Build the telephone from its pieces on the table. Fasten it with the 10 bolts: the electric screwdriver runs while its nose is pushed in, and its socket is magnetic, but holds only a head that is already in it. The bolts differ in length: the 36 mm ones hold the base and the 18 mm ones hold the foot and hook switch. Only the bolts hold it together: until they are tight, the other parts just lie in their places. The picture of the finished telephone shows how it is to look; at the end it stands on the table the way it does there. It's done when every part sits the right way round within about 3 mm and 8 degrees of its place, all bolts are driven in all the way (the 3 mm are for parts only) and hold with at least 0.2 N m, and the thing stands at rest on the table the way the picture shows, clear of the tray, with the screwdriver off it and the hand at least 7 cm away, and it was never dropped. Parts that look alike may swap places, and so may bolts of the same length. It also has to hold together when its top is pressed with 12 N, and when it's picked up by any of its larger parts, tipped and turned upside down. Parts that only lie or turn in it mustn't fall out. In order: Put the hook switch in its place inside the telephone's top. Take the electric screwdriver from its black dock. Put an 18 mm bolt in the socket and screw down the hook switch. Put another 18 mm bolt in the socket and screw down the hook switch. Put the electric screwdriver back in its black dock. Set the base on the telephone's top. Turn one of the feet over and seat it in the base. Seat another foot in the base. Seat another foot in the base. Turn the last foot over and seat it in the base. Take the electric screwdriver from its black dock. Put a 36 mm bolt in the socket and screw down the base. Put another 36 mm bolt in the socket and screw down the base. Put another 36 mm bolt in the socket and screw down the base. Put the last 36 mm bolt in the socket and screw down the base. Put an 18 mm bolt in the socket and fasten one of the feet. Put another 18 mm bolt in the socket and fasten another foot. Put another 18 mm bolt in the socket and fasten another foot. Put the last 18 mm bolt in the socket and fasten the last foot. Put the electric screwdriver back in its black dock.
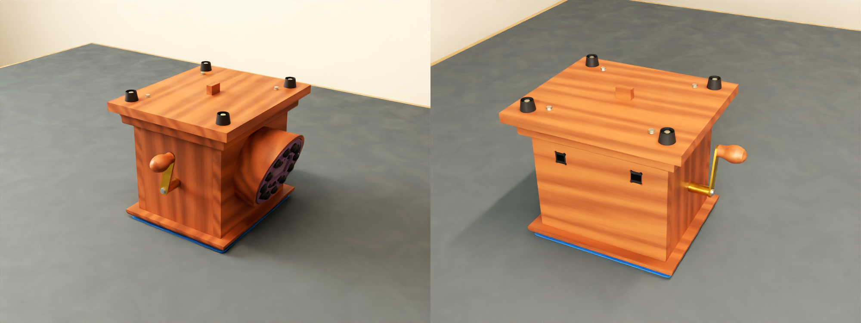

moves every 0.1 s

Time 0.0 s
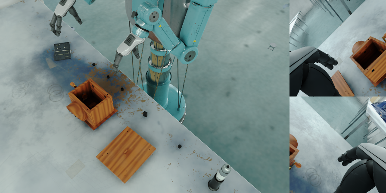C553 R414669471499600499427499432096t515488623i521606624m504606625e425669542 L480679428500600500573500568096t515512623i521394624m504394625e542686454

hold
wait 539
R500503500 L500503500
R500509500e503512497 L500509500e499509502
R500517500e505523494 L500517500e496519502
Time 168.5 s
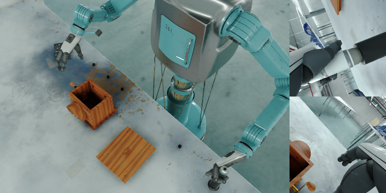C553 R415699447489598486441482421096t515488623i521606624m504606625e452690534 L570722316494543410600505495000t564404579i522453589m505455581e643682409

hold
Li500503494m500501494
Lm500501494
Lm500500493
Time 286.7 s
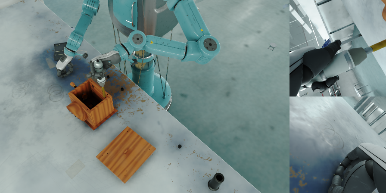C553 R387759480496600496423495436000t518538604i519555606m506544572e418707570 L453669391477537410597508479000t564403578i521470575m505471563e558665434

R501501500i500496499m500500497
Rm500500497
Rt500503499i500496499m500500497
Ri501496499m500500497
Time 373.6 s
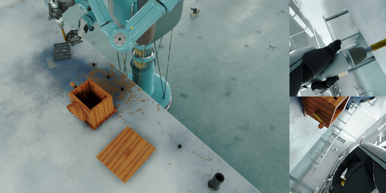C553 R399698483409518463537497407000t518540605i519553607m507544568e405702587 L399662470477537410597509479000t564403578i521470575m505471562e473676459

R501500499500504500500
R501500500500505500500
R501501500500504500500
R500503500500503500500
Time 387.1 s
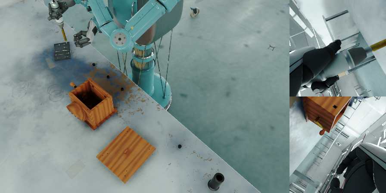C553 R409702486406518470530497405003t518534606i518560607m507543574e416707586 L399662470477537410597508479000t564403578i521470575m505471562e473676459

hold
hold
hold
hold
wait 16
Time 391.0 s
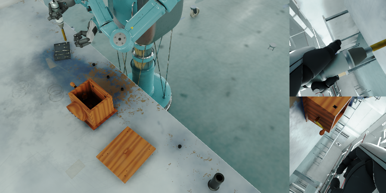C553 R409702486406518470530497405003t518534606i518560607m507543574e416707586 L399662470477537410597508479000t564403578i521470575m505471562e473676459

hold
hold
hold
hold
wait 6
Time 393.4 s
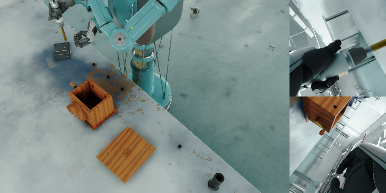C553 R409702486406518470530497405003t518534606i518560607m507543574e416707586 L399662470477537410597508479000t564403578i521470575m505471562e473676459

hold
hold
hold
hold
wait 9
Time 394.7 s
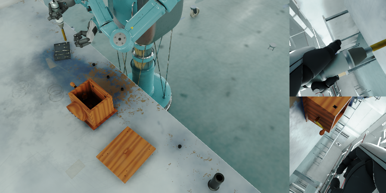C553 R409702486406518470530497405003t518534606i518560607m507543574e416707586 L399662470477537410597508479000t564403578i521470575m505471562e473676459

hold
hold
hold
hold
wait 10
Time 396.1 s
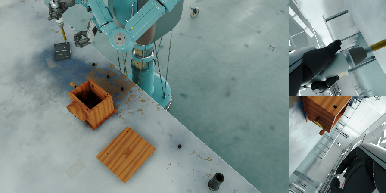C553 R409702486406518470530497405003t518534606i518560607m507543574e416707586 L399662470477537410597508479000t564403578i521470575m505471562e473676459

hold
hold
hold
hold
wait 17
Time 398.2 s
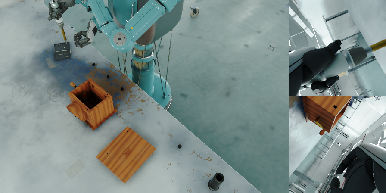C553 R409702486406518470530497405003t518534606i518560607m507543574e416707586 L399662470477537410597508479000t564403578i521470575m505471562e473676459

hold
hold
hold
hold
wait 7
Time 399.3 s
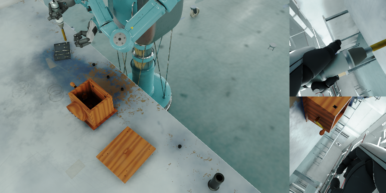C553 R409702486406518470530497405003t518534606i518560607m507543574e416707586 L399662470477537410597508479000t564403578i521470575m505471562e473676459

hold
hold
hold
hold
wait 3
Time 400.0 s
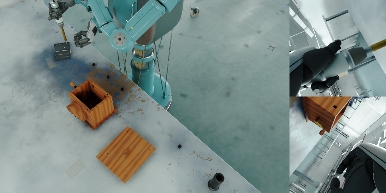C553 R409702486406518470530497405003t518534606i518560607m507543574e416707586 L399662470477537410597508479000t564403578i521470575m505471562e473676459

hold
hold
hold
hold
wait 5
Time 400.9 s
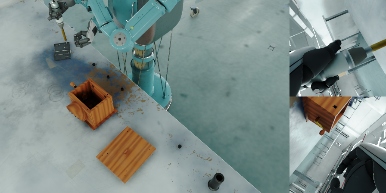C553 R409702486406518470530497405003t518534606i518560607m507543574e416707586 L399662470477537410597508479000t564403578i521470575m505471562e473676459

hold
hold
hold
hold
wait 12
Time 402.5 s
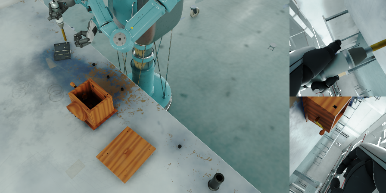C553 R409702486406518470530497405003t518534606i518560607m507543574e416707586 L399662470477537410597508479000t564403578i521470575m505471562e473676459

hold
hold
hold
hold
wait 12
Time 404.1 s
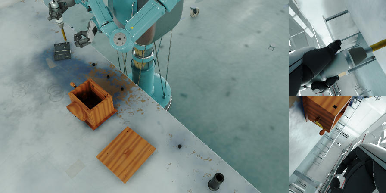C553 R409702486406518470530497405003t518534606i518560607m507543574e416707586 L399662470477537410597508479000t564403578i521470575m505471562e473676459

hold
hold
hold
hold
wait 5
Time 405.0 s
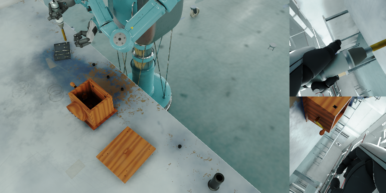C553 R409702486406518470530497405003t518534606i518560607m507543574e416707586 L399662470477537410597508479000t564403578i521470575m505471562e473676459

hold
hold
hold
hold
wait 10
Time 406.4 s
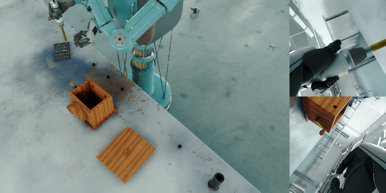C553 R409702486406518470530497405003t518534606i518560607m507543574e416707586 L399662470477537410597508479000t564403578i521470575m505471562e473676459

hold
hold
hold
hold
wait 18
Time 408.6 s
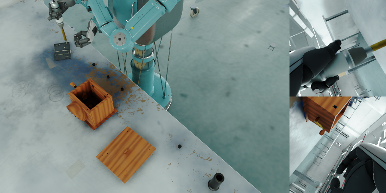C553 R409702486406518470530497405003t518534606i518560607m507543574e416707586 L399662470477537410597508479000t564403578i521470575m505471562e473676459

hold
hold
hold
hold
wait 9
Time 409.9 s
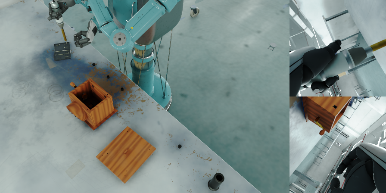C553 R409702486406518470530497405003t518534606i518560607m507543574e416707586 L399662470477537410597508479000t564403578i521470575m505471562e473676459

hold
hold
hold
hold
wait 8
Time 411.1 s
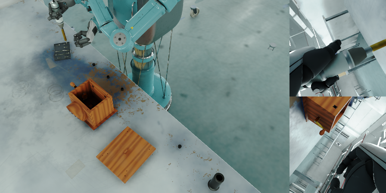C553 R409702486406518470530497405003t518534606i518560607m507543574e416707586 L399662470477537410597508479000t564403578i521470575m505471562e473676459

hold
hold
hold
hold
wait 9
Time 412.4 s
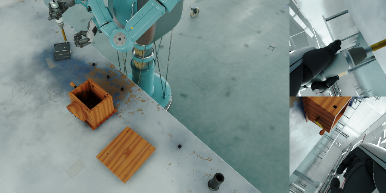C553 R409702486406518470530497405003t518534606i518560607m507543574e416707586 L399662470477537410597508479000t564403578i521470575m505471562e473676459

hold
hold
hold
hold
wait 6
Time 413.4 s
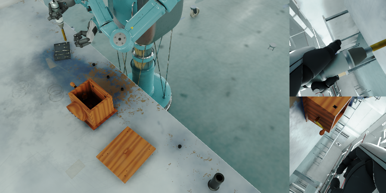C553 R409702486406518470530497405003t518534606i518560607m507543574e416707586 L399662470477537410597508479000t564403578i521470575m505471562e473676459

hold
hold
hold
hold
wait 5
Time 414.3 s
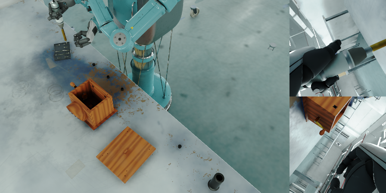C553 R409702486406518470530497405003t518534606i518560607m507543574e416707586 L399662470477537410597508479000t564403578i521470575m505471562e473676459

hold
hold
hold
hold
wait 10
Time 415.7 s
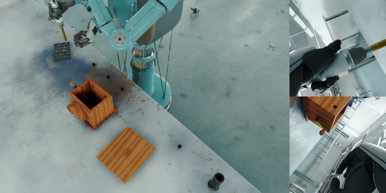C553 R409702486406518470530497405003t518534606i518560607m507543574e416707586 L399662470477537410597508479000t564403578i521470575m505471562e473676459

hold
hold
hold
hold
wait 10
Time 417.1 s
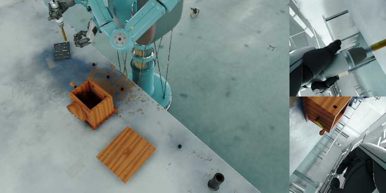C553 R409702486406518470530497405003t518534606i518560607m507543574e416707586 L399662470477537410597508479000t564403578i521470575m505471562e473676459

hold
hold
hold
hold
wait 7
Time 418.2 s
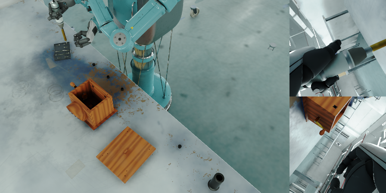C553 R409702486406518470530497405003t518534606i518560607m507543574e416707586 L399662470477537410597508479000t564403578i521470575m505471562e473676459

hold
hold
hold
hold
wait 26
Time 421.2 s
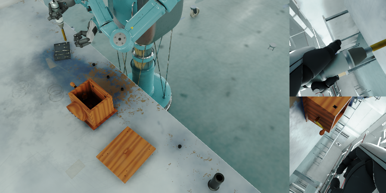C553 R409702486406518470530497405003t518534606i518560607m507543574e416707586 L399662470477537410597508479000t564403578i521470575m505471562e473676459

hold
hold
hold
hold
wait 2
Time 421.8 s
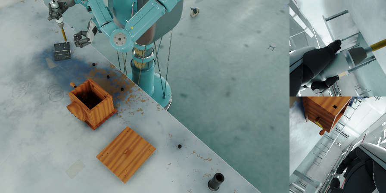C553 R409702486406518470530497405003t518534606i518560607m507543574e416707586 L399662470477537410597508479000t564403578i521470575m505471562e473676459

hold
hold
hold
hold
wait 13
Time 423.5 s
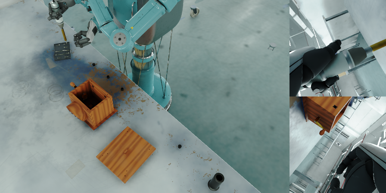C553 R409702486406518470530497405003t518534606i518560607m507543574e416707586 L399662470477537410597508479000t564403578i521470575m505471562e473676459

hold
hold
hold
hold
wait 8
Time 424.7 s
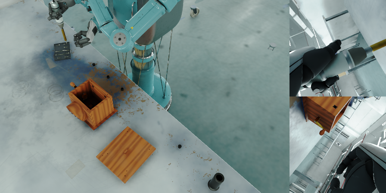C553 R409702486406518470530497405003t518534606i518560607m507543574e416707586 L399662470477537410597508479000t564403578i521470575m505471562e473676459

hold
hold
hold
hold
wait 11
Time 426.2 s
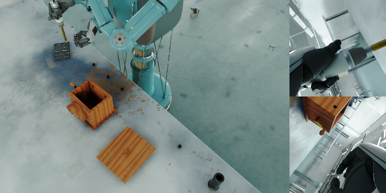C553 R409702486406518470530497405003t518534606i518560607m507543574e416707586 L399662470477537410597508479000t564403578i521470575m505471562e473676459

hold
hold
hold
hold
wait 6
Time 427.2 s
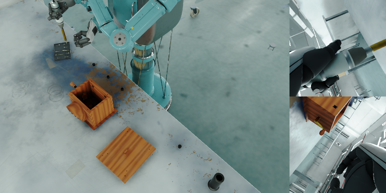C553 R409702486406518470530497405003t518534606i518560607m507543574e416707586 L399662470477537410597508479000t564403578i521470575m505471562e473676459

hold
hold
hold
hold
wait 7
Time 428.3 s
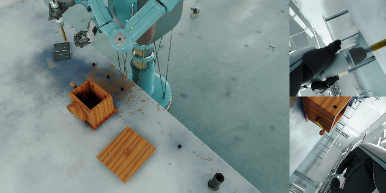C553 R409702486406518470530497405003t518534606i518560607m507543574e416707586 L399662470477537410597508479000t564403578i521470575m505471562e473676459

hold
hold
hold
hold
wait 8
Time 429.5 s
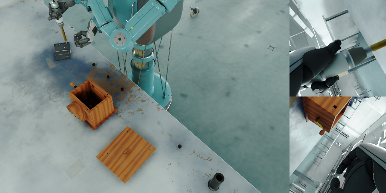C553 R409702486406518470530497405003t518534606i518560607m507543574e416707586 L399662470477537410597508479000t564403578i521470575m505471562e473676459

hold
hold
hold
hold
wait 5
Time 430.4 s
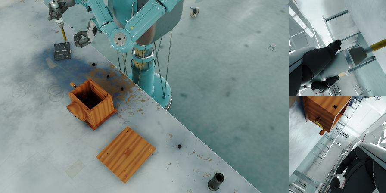C553 R409702486406518470530497405003t518534606i518560607m507543574e416707586 L399662470477537410597508479000t564403578i521470575m505471562e473676459

hold
hold
hold
hold
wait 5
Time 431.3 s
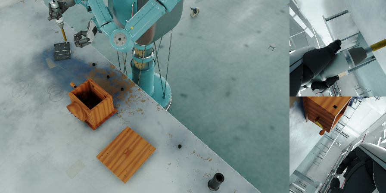C553 R409702486406518470530497405003t518534606i518560607m507543574e416707586 L399662470477537410597508479000t564403578i521470575m505471562e473676459

hold
hold
hold
hold
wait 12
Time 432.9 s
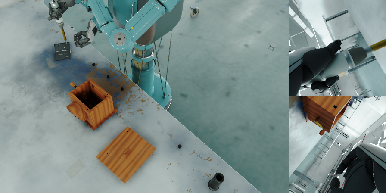C553 R409702486406518470530497405003t518534606i518560607m507543574e416707586 L399662470477537410597508479000t564403578i521470575m505471562e473676459

hold
hold
hold
hold
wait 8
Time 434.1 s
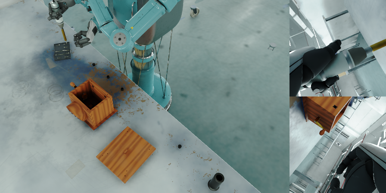C553 R409702486406518470530497405003t518534606i518560607m507543574e416707586 L399662470477537410597508479000t564403578i521470575m505471562e473676459

hold
hold
hold
hold
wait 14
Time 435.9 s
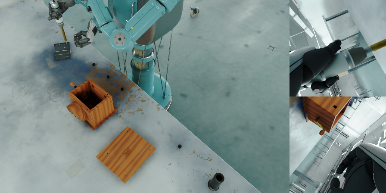C553 R409702486406518470530497405003t518534606i518560607m507543574e416707586 L399662470477537410597508479000t564403578i521470575m505471562e473676459

hold
hold
hold
hold
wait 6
